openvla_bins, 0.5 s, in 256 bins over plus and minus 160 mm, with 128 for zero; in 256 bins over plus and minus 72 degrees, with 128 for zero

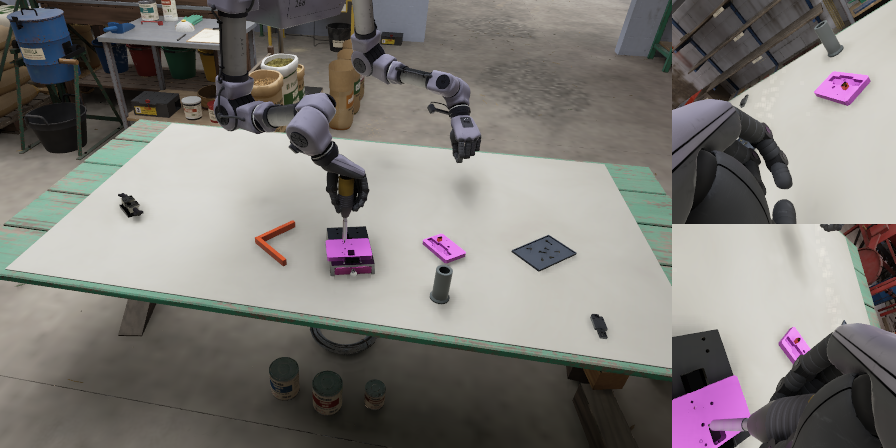R 24 -44 1184, 5 96 28, 83 -20 52, 22, tips 15 27 124, 22 65 126, 5 63 125, -12 57 122, -31 59 109. L 378 -192 1502, 1 90 43, -16 -42 89, 1, tips 15 -35 108, 22 -58 110, 5 -44 74, -11 -40 66, -27 -38 59. Base. Camera 827, 1 -82 -58

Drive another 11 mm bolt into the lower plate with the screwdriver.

128 130 129 128 128 128 20 128 128 128 128 128 128 128 128 128 128 128 128 128 128 128 128 128 128 128 128 128 2 128 128 128 128 128 128 128 128 128 128 128 128 128 128 128 128 128 128
